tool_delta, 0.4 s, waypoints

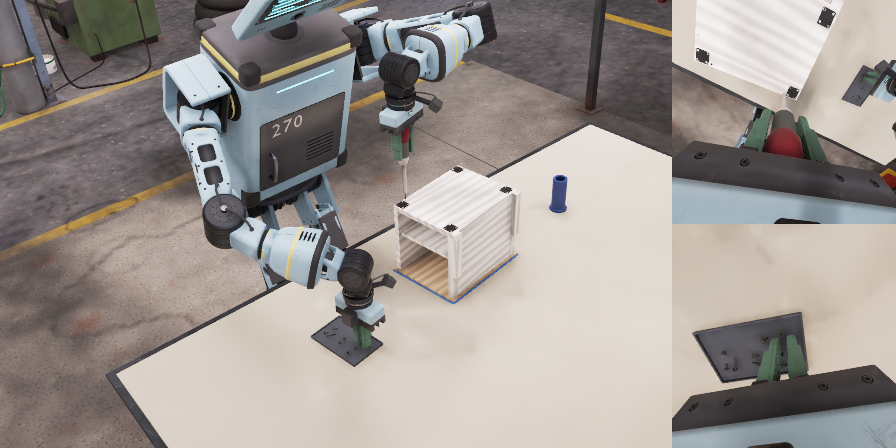R -58 1250 1309, 0 100 0, 72 0 -69, 11. L 71 926 1602, 0 100 2, -62 1 -78, 36. Base. Camera 1272, -6 57 82, 100 10 0

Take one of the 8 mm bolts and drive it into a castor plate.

R501500506500500502500 L500500505500500500490 B500500500
